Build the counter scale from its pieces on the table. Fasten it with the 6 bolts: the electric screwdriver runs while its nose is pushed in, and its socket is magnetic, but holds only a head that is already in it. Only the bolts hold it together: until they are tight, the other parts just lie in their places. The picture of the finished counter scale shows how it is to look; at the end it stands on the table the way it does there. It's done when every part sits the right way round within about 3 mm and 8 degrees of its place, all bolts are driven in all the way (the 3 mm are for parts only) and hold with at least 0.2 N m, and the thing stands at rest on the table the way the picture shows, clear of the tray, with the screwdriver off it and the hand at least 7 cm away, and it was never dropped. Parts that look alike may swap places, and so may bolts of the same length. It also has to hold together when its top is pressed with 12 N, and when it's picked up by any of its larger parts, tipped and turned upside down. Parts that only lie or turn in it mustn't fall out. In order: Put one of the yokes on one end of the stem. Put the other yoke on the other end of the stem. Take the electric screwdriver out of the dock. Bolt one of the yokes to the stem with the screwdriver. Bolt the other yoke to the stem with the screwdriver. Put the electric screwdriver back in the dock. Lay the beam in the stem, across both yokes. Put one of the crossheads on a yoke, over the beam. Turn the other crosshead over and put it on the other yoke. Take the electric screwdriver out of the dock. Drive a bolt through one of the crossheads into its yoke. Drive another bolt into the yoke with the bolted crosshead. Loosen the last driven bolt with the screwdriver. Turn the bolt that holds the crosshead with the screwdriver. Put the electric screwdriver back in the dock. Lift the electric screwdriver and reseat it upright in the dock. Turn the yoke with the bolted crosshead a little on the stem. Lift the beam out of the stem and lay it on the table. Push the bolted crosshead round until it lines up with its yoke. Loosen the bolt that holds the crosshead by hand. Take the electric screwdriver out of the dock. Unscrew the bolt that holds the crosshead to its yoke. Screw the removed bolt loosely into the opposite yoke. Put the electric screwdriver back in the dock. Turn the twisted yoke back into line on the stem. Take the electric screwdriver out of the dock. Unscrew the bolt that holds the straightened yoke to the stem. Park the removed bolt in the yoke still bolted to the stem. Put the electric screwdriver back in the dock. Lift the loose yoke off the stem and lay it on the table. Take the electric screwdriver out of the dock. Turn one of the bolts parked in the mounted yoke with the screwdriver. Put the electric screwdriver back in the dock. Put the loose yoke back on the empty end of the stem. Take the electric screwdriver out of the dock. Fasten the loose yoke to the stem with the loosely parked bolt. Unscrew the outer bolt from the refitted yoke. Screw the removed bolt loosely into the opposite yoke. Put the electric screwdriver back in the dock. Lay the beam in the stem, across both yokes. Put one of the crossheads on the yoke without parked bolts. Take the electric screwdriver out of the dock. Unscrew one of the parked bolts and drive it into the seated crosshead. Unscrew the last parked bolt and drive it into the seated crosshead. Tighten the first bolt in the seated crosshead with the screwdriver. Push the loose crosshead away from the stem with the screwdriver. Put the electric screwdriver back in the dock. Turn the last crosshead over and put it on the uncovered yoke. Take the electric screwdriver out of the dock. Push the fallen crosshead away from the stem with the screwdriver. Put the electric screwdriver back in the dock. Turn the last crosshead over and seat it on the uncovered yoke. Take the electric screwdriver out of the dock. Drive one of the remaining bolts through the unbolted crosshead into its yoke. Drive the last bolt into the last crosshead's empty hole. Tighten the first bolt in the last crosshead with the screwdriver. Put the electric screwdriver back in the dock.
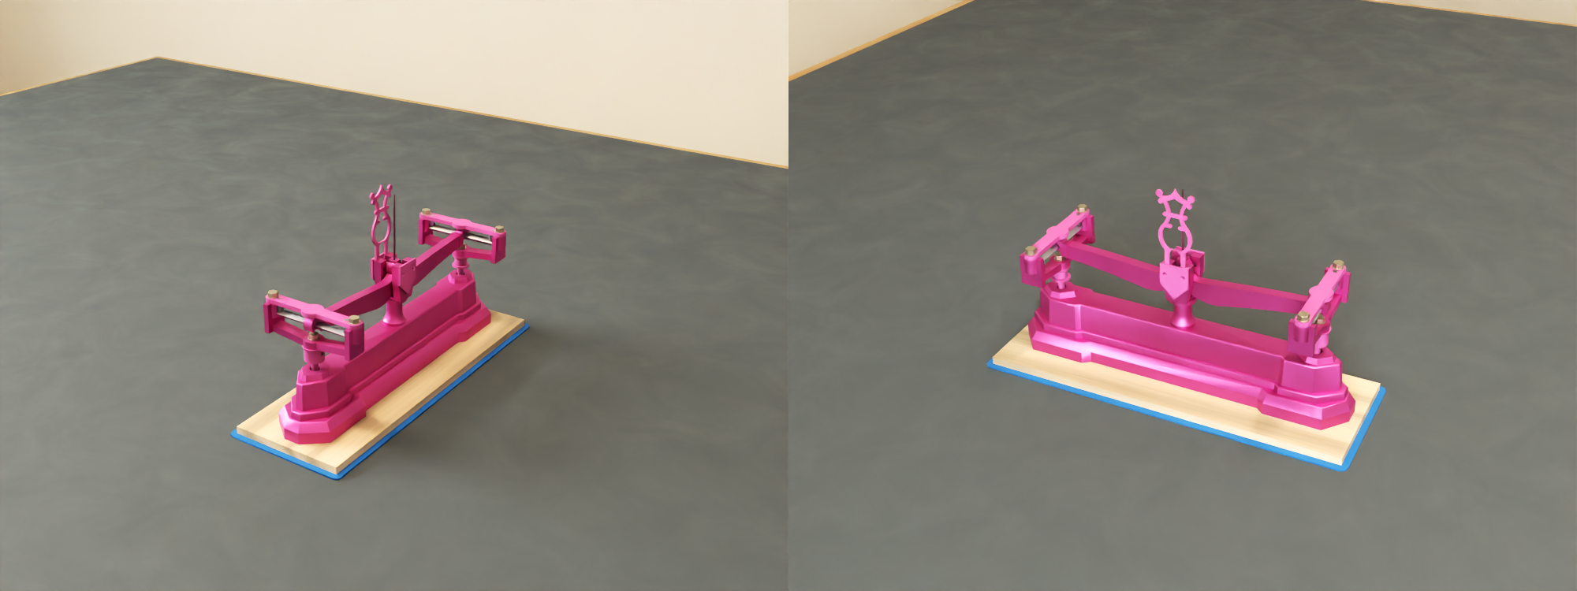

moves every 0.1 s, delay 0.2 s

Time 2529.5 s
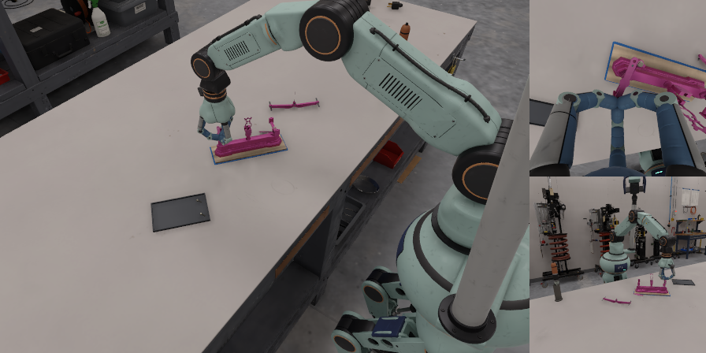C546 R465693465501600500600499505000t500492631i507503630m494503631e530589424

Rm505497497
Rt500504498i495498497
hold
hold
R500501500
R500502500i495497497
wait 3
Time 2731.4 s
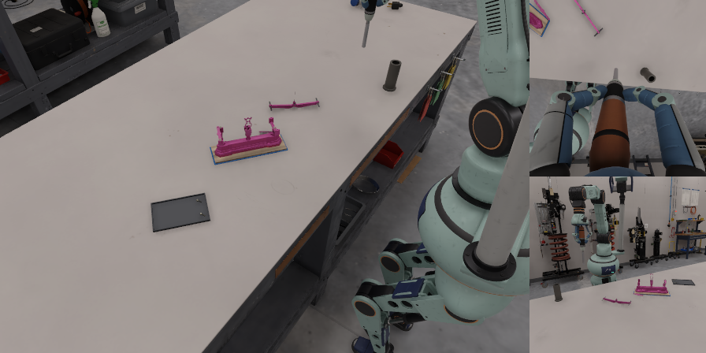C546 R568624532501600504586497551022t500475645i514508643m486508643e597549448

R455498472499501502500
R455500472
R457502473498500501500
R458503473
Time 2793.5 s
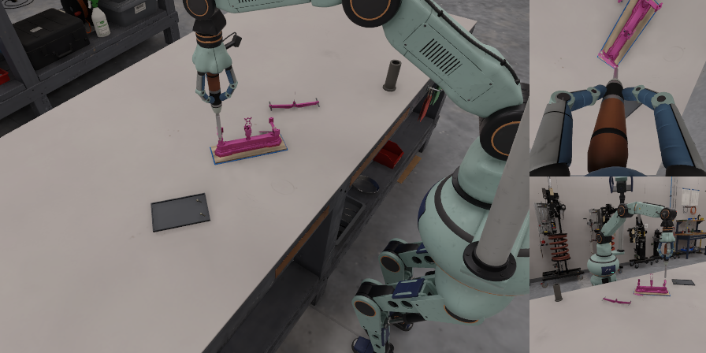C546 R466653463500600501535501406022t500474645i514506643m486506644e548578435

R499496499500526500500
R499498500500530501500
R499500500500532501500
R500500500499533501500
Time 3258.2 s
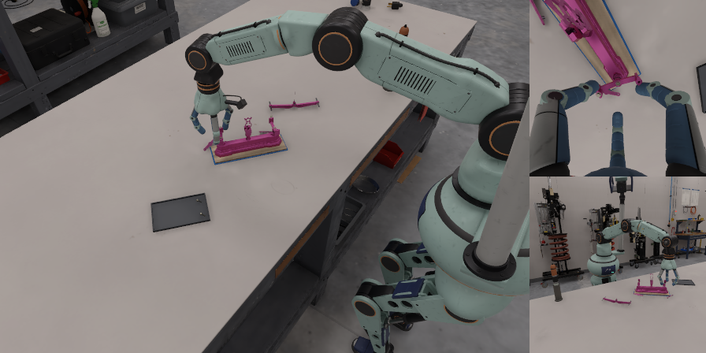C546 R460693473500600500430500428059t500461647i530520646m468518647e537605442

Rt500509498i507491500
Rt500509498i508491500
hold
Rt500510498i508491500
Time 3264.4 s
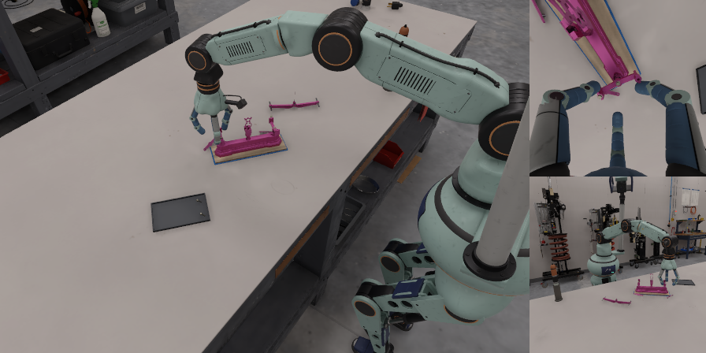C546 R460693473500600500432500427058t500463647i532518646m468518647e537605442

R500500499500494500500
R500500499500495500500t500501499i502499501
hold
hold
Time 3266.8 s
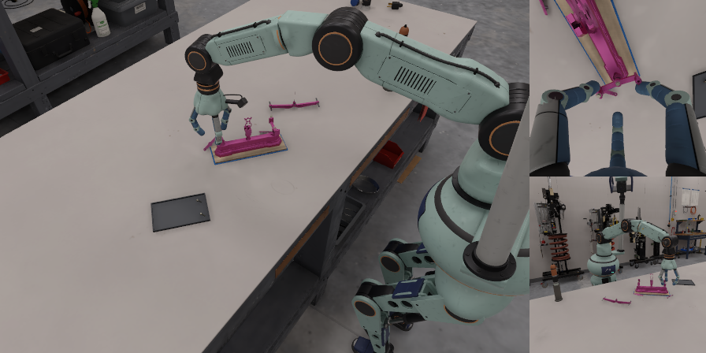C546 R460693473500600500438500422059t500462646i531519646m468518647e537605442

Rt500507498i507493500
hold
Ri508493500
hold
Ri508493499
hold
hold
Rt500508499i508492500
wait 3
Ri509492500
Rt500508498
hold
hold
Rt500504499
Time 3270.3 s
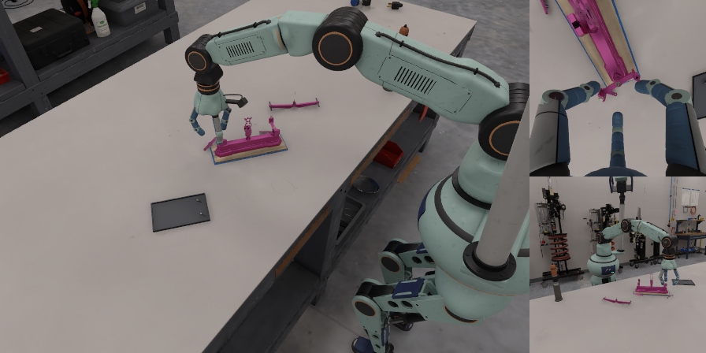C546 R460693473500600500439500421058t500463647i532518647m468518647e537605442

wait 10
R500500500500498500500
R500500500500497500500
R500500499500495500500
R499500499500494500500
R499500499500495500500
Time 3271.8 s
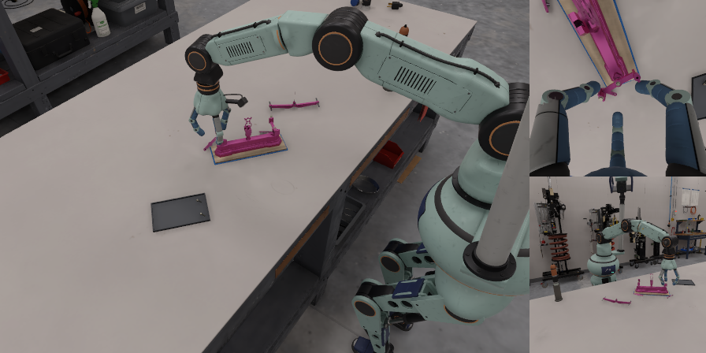C546 R460693473500600500442500419058t500463647i532518647m468518647e537605442

R500500500500496500500
hold
hold
hold
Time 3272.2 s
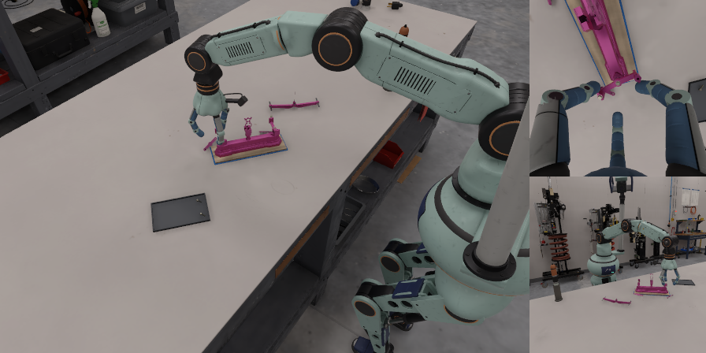C546 R460693472500600500448500415058t500463647i532518647m468518647e537605442

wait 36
R500500499500498500500
R500500499500495500500
R500500499500493500500
R500500499500492500500
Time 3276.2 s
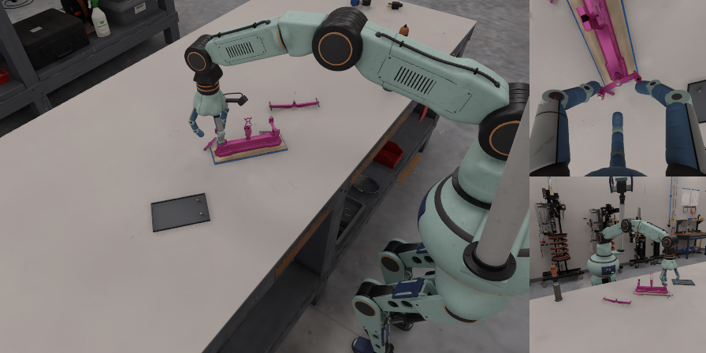C546 R460693472500600500451500413058t500463647i532519647m468518647e537605442

R500500498500491500500
R500500498500491500500
R500500499500492500500t500503500
R500500500500495500500
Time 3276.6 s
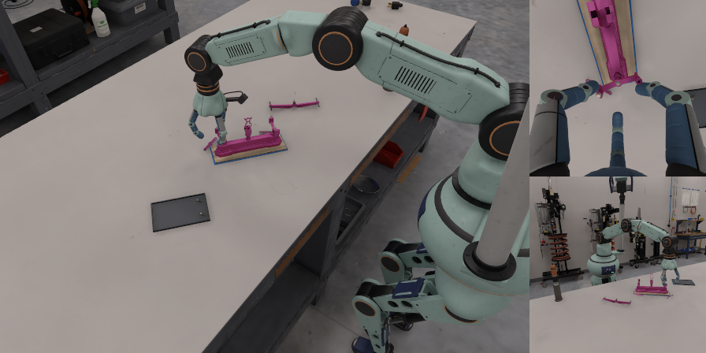C546 R460693471500600500461500408059t500460647i530520646m468518647e537604442

R500500500i503498501
R500500500500499500500t500503499i503498500
Ri502497500
hold
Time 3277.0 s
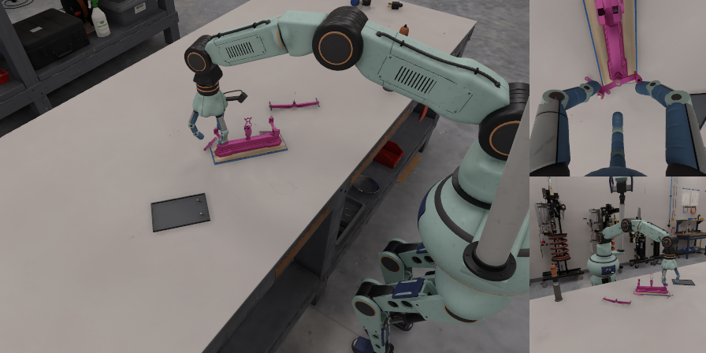C546 R460693471500600500466500406059t500462647i532519647m468518647e537604441

hold
Rt500499500
Ri499500500
Ri499501500
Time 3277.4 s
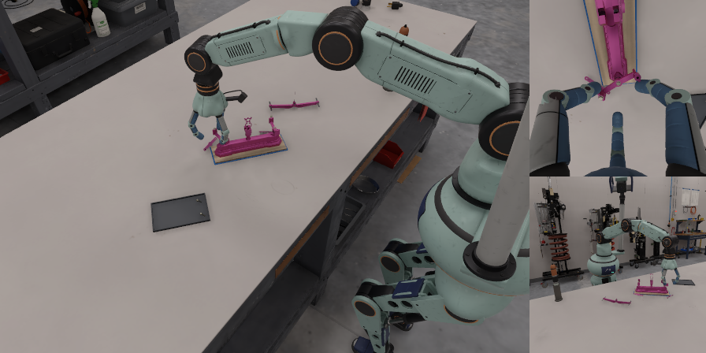C546 R460693471500600500467500406057t500464646i533517647m468518647e537604441

hold
Ri499501500
hold
hold
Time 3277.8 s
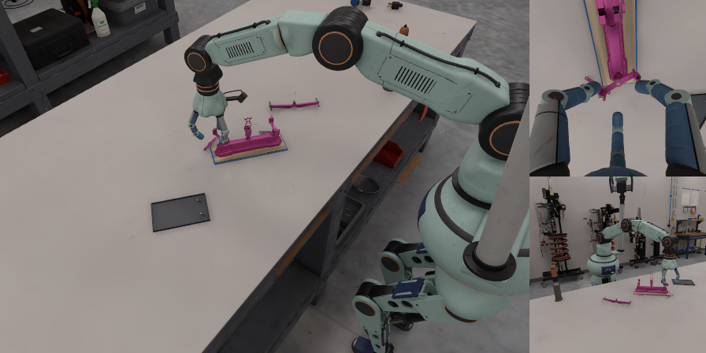C546 R460693471500600500467500406058t500463646i532518647m468518647e537604441

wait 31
R500500499500499500500
R500500499500498500500
R500500499500496500500
R500500499500493500500
R500500499500491500500
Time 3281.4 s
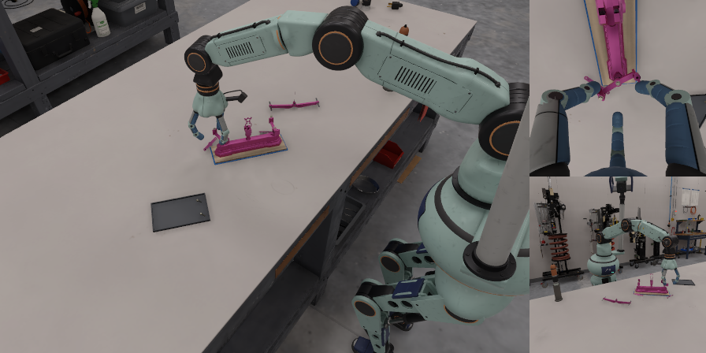C546 R460693471500600500469500405058t500463646i532518647m468518647e537604441

R500500499500491500500
R500500498500491500500
R500500499500493500500
R501500500501496500500
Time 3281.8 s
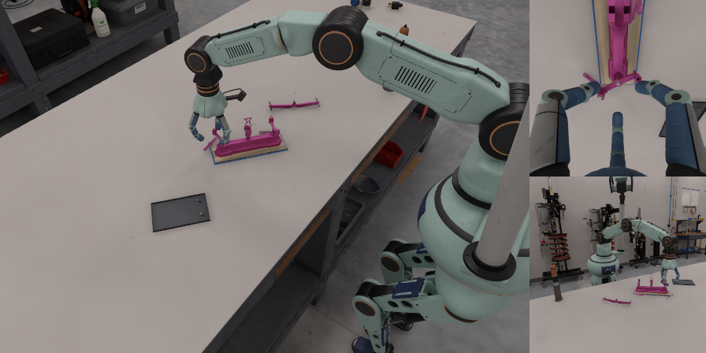C546 R460693471500600499481500402058t500463646i532518647m468518647e537604441

hold
hold
hold
hold
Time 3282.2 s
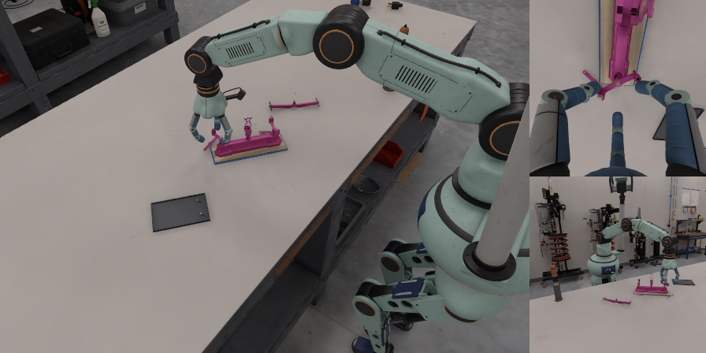C546 R460693470500600500487500401058t500463646i532518647m468518647e537603441

hold
hold
hold
hold
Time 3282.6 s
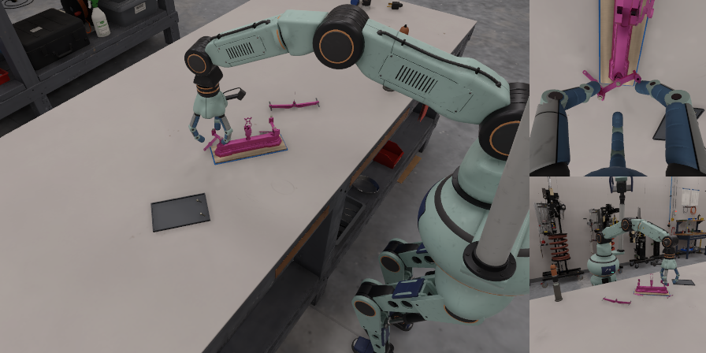C546 R460693470500600500487500401058t500463646i532518647m468518647e537603441

hold
hold
hold
hold
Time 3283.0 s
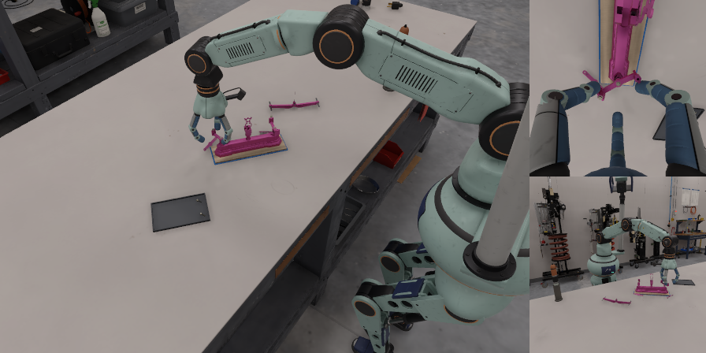C546 R460693470500600500487500401058t500463646i532518647m468518647e537603441

hold
hold
hold
hold
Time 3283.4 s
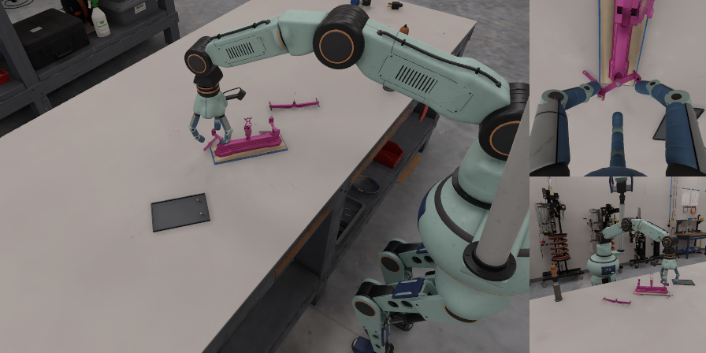C546 R460693470500600500487500401058t500463646i532518647m468518647e537603441

hold
hold
hold
hold
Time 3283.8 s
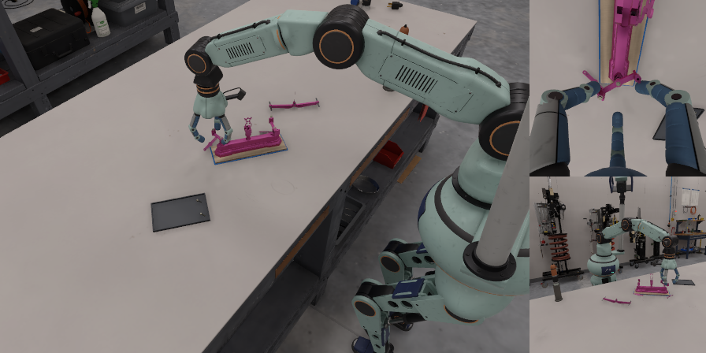C546 R460693470500600500487500401058t500463646i532518647m468518647e537603441

hold
hold
hold
hold
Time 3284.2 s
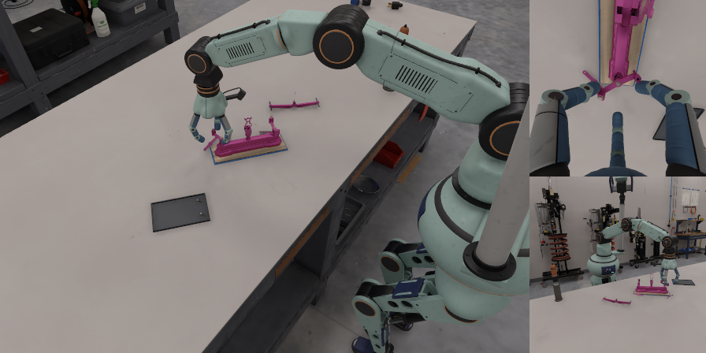C546 R460693470500600500487500401058t500463646i532518647m468518647e537603441

hold
hold
hold
hold
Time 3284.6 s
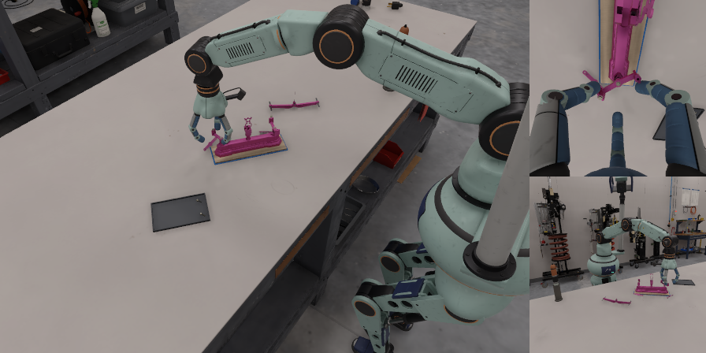C546 R460693470500600500487500401058t500463646i532518647m468518647e537603441

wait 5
R500500500500499500500
R500500499500497500500
R500500499500496500500
R500500499500495500500
R500500499500494500500
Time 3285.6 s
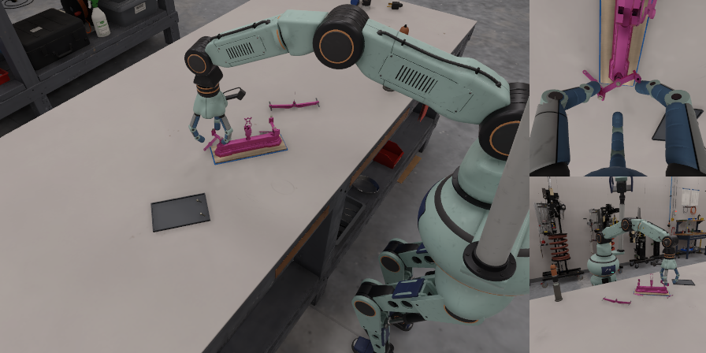C546 R460693470500600500490500401058t500463646i532518647m468518647e537603441

R501500499500493500500
R501500499500493500500
R501500500500493500500
R500500500500494500500
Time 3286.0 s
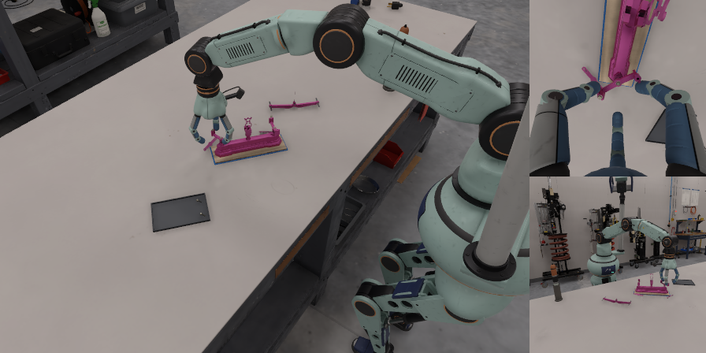C546 R461693470500600500499500400058t500463646i532518647m468518647e538602440

R500500499500495500500
hold
hold
hold
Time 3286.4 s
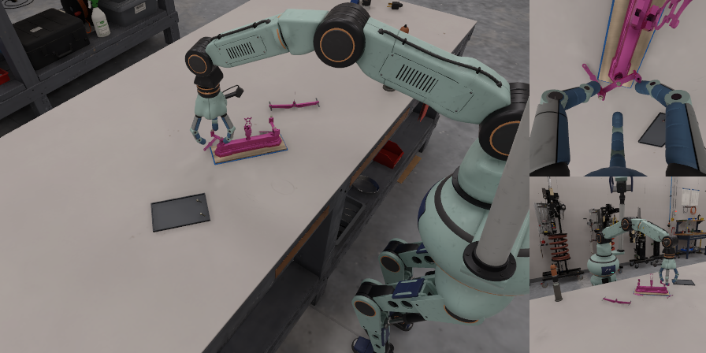C546 R461693470500600500507500400058t500463646i532518647m468518647e538602440

hold
hold
hold
hold
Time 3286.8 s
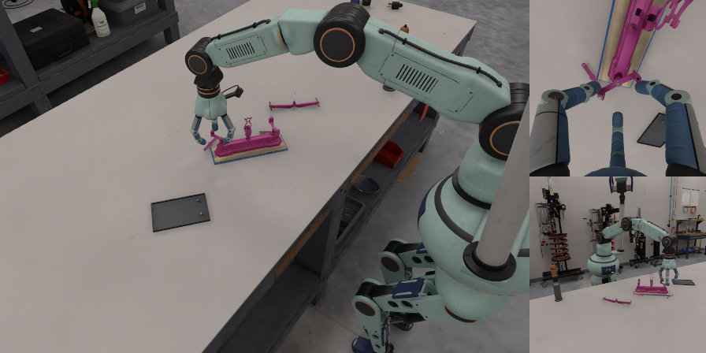C546 R461693469500600500508500400058t500463646i532518647m468518647e538602440

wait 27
R500500500500499500500
R501500500500497500500
R501500500500495500500
R501500500500494500500
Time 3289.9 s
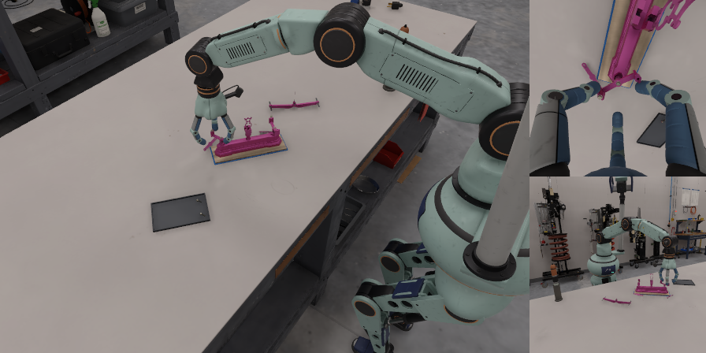C546 R461693469500600500509500400058t500463646i532518647m468518647e538602440

R501500499500494500500
R501500499500493500500
R500500499500493500500
R500500499500494500500
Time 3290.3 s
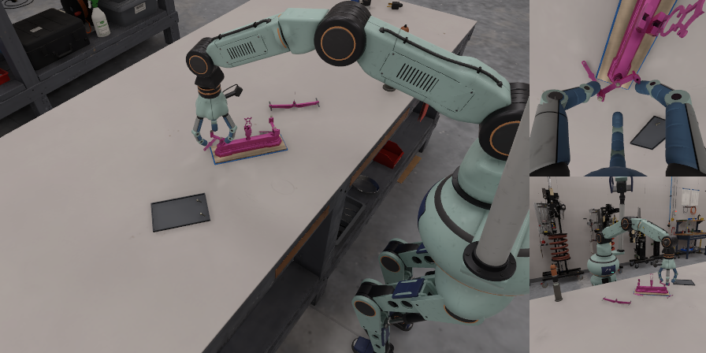C546 R461693469500600500519500402058t500463646i532518647m468518647e538601440

R500500499500494500500
R500499499500495500500
hold
hold
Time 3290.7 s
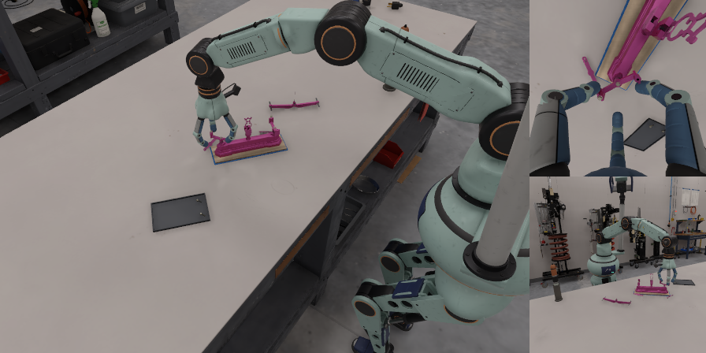C546 R461693469500600500528500404058t500463646i532518647m468518647e538600440

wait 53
R500500501500501500500
R500500501500504500500
R499500501500506500500
R499499501500508500500
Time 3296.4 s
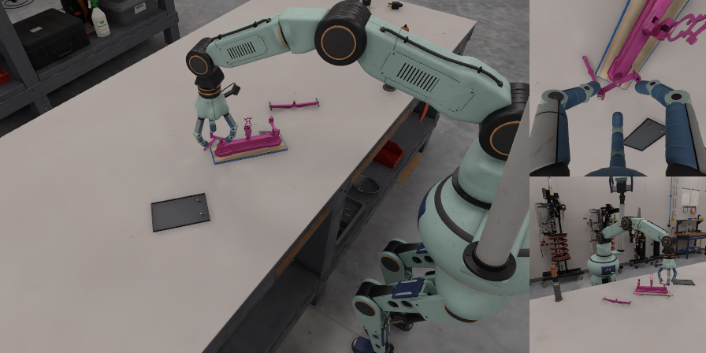C546 R461693469500600500528500404058t500463646i532518647m468518647e538600440

R499497501500507500500
R499493501
R500490500500501500500
R500487500
